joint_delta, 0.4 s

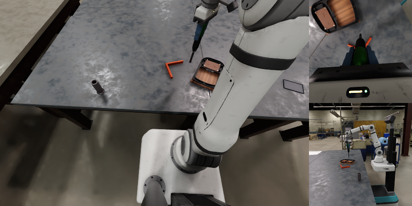R joints 4 13 94 0 73 -53, 550 -34 300, 0 1 -100, -75 66 1, 31. Torso joints 405. Base. Camera -11 153 658, 48 2 -88, 4 -100 0

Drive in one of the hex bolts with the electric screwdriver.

R606560424496515395470
